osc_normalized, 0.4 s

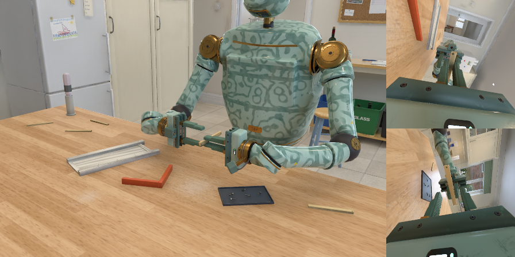R 485 -39 899, 0 100 -1, 0 1 100, 44. L 511 10 901, -1 -100 -1, 2 -1 100, 11. Base. Camera 1325 535 1286, -77 -55 -33, -58 81 1

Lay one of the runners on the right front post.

[0.003, 0.025, 0.004, 0.007, 0.006, 0.002, 0.20, 0.006, -0.030, 0.004, -0.019, -0.024, -0.005, 1.00, 0.000, 0.000, 0.000]
